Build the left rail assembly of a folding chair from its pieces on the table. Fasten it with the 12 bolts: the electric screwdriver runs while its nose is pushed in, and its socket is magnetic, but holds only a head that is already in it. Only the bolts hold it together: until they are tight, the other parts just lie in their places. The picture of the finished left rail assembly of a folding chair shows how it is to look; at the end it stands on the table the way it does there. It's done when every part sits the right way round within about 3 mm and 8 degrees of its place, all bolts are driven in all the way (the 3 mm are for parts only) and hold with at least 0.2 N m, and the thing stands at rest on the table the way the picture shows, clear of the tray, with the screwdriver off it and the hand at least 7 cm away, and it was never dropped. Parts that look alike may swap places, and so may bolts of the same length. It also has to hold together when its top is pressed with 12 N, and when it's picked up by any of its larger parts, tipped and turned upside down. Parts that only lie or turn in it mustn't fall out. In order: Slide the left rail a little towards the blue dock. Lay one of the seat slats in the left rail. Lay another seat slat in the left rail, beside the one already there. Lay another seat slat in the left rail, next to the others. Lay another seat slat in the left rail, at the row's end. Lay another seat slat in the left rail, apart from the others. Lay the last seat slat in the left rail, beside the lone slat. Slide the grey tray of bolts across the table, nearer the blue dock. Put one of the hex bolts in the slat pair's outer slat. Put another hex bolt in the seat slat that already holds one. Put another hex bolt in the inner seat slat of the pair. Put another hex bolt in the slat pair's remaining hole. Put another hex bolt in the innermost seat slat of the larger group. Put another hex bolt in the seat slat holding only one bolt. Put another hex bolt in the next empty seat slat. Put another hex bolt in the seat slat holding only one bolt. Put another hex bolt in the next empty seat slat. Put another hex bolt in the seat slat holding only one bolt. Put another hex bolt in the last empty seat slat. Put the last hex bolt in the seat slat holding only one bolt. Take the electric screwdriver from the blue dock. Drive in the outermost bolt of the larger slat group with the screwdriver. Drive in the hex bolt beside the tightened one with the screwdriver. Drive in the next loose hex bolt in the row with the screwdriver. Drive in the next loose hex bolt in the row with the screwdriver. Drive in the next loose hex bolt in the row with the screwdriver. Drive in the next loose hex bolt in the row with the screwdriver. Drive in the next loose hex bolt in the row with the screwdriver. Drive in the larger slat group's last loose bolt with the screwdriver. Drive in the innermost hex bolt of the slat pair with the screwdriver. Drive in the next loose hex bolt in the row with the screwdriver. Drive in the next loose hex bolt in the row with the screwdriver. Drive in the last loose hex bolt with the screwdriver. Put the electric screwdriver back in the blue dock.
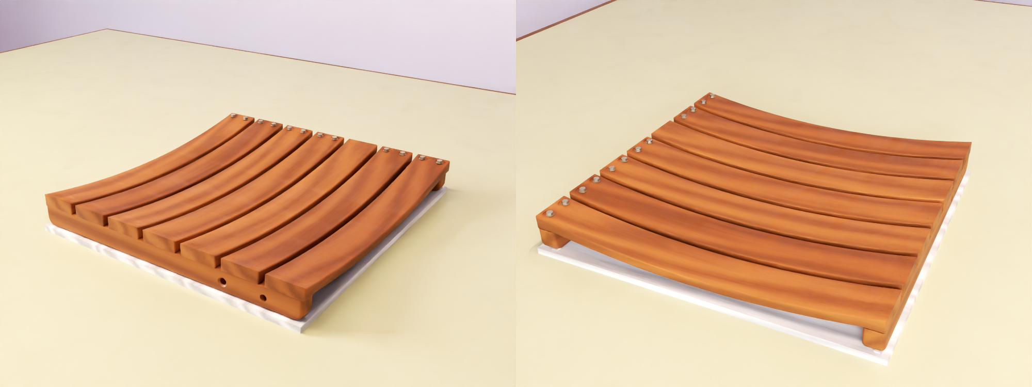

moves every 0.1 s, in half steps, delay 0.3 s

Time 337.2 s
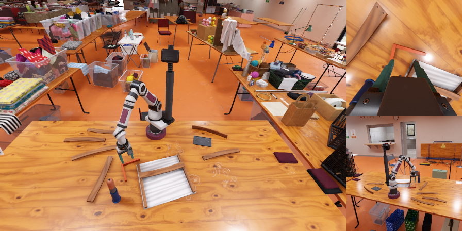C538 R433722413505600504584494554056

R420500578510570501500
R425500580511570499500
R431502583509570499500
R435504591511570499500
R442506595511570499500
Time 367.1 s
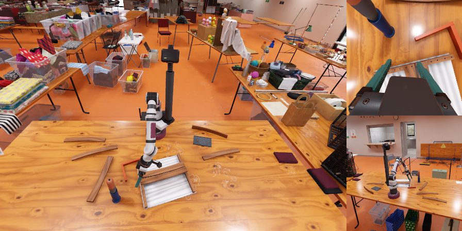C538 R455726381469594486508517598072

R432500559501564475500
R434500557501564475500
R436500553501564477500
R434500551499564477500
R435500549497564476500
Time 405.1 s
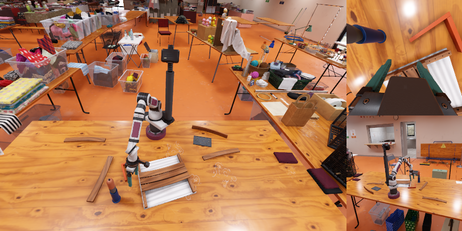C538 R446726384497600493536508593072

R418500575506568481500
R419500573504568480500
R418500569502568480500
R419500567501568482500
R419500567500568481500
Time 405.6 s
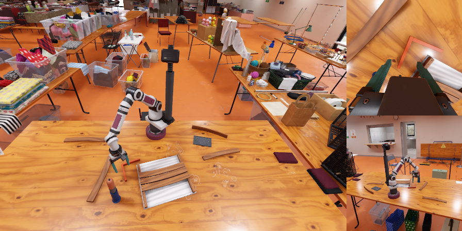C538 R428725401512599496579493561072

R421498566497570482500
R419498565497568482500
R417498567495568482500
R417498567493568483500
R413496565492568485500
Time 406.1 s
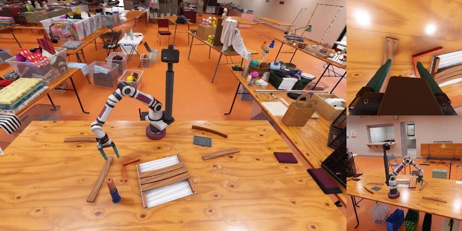C538 R406725419524596483597476505072

R411496565490566484500
R411496565488564486500
R409494564487562488500
R407496566487560488500
R406500567485558489500
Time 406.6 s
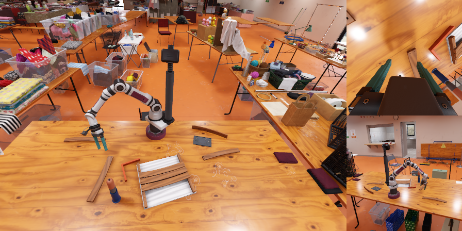C538 R384724436523589461578459452072

R408502568483556493500
R411502567481554494500
R408498568481552494500
R411496567480548496500
R421494560482542499500
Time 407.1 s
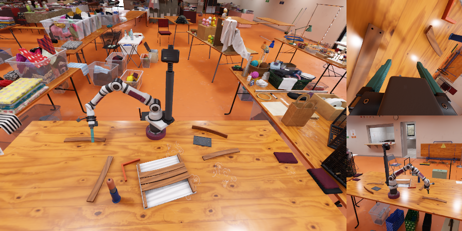C538 R361723453506580441539443427072

R435496549485534500500
R452498535489524501500
R468500524494516500500
R484500510498508501500
hold
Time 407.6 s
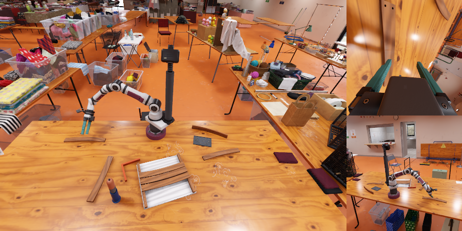C538 R340722468485569430507430429072

hold
hold
hold
hold
hold
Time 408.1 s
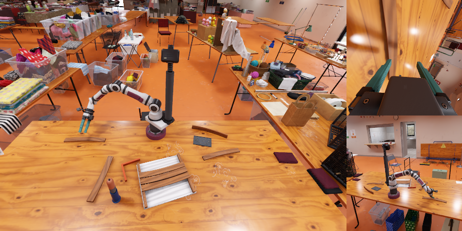C538 R336722471479567429503428431072

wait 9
R500504500
R498512499
R499522498
R499534496
R500540492
R499540489
R500532487500502500500
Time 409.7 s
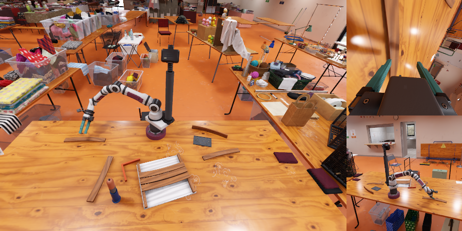C538 R335726471479567429503428431072

R500520485
R500510485
R501506490
R500502494
hold
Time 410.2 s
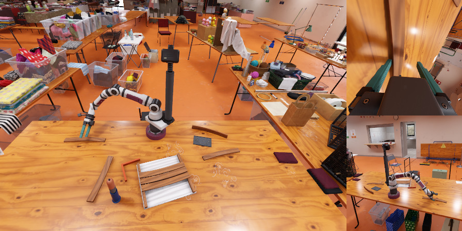C538 R335733468479567429502428431072

hold
R500500500500500500460
R500500500500500500460
R500500500500500500460
R500500500500500500460
R500500500500500500460
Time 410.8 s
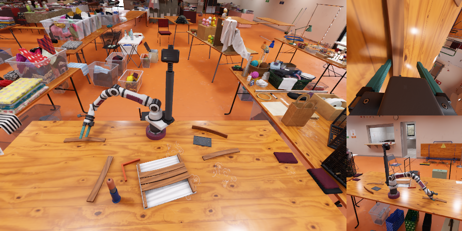C538 R335733467479567429502428431072

R500500500500500500460
R500500500500500500472
hold
hold
hold
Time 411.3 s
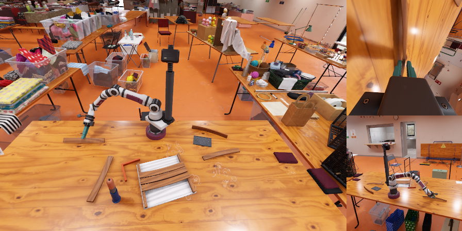C538 R335733467479567429502428431008

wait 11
R500496500
R500490500
R502478501
R506466500502500501500
R518458497511502505500
R531456493520506510500
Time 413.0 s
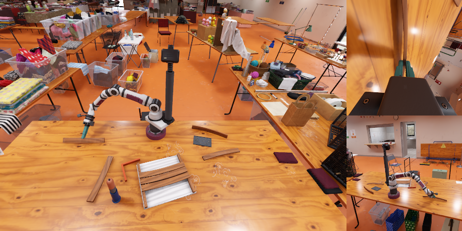C538 R335733467479567429502428431007

R552464489531506516500
R568472483540504519500
R576482484550500520500
R577492488554494521500
R572498491554486521500
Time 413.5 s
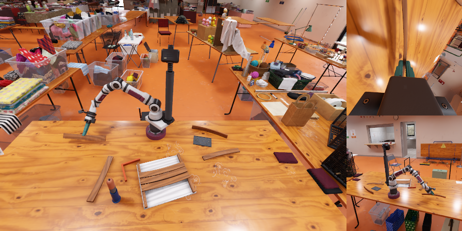C538 R342723466470574440504438422007

R567500491555480519500
R561504492555474519500
R557508490554470516500
R555510490552468516500
R555510490552468514500
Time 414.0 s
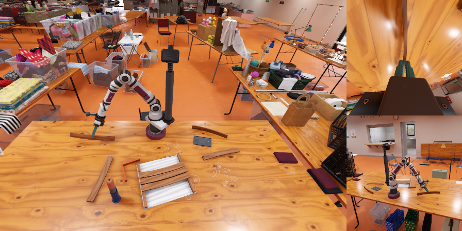C538 R360720462456586475519482403007

R555514490554470514500
R555518492555472513500
R550524492551472511500
R546530493548474508500
R537536495540480506500
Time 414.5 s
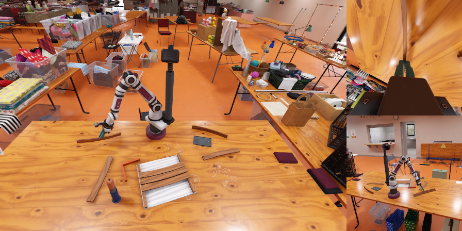C538 R376722459444583507545537419007

R526542496530484503500
R516542496518490501500
R507536498508496500500
R502524499
hold
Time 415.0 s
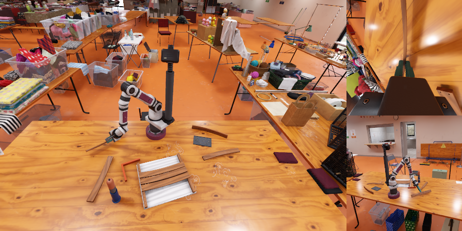C538 R386731458436573523555565447007

R500506500
R500504500
hold
hold
hold
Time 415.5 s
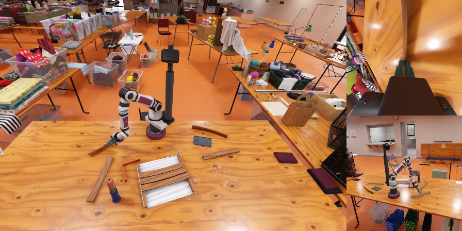C538 R387736458435572525555567451007

hold
hold
hold
R498504501498500499537
hold
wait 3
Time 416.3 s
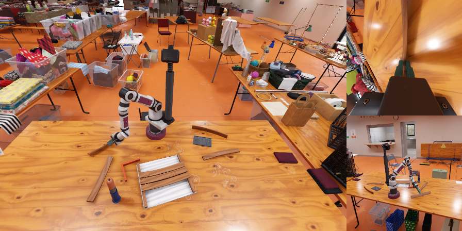C538 R387736458435572525555567450007

hold
hold
R502498499
R505498497
R508500494
R509500490
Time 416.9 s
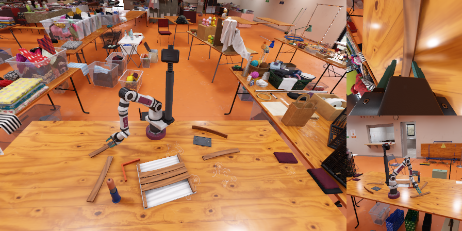C538 R387736458435572525555567450044

R510494488
R512486487
R514478490497498497500
R511472493493496496512
R509474499486494491500
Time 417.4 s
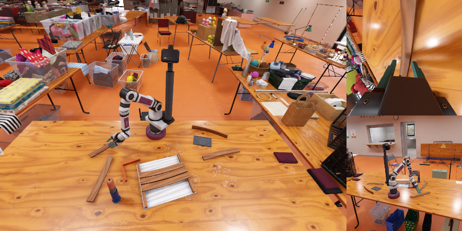C538 R389735456435572525555567450044

R508478502479492487500
R506488508472492481500
R507496511468492475500
R508500515467498471500
R511500518468504467500
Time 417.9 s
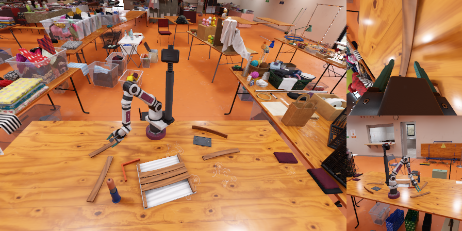C538 R392729455439578514561558446056

R513500521471516464500
R512500522474526463500
R509500519480526464500
R511500520487522467500
R510500522495516467500
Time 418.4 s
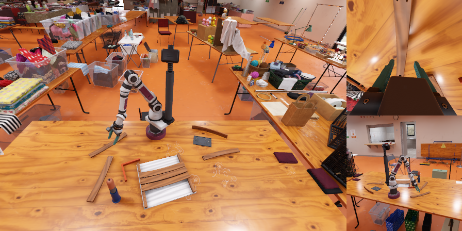C538 R394728459462592491571522433056

R510502528506502468500
R512502529514488469500
R511500526522480475500
R506498523526476483500
R504498516524478491500
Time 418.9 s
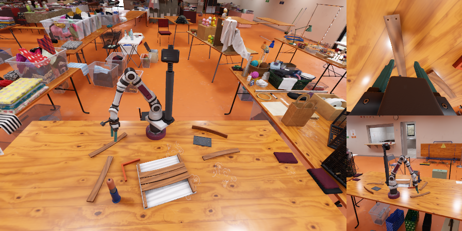C538 R396728464489598486561495421056

R503498511516484495500
hold
R499500502502496499500
hold
hold
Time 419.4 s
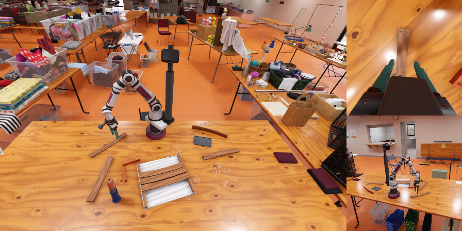C538 R398728470505600504574499432056

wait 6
R500506500
R501514502
R501522504
R499532504
R496538505
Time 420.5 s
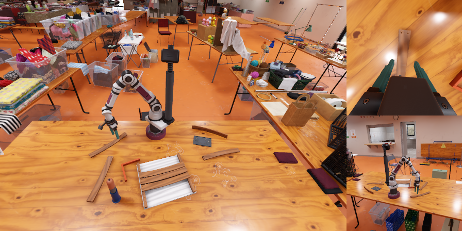C538 R398728470505600505575500434056

R496542505
R497536503
R499526502
R499518502
R499512502
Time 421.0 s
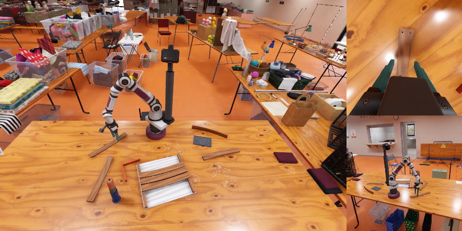C538 R398737471505600505575499434056

R500506500
R500502500
hold
R500500500500500500460
R500500500500500500460
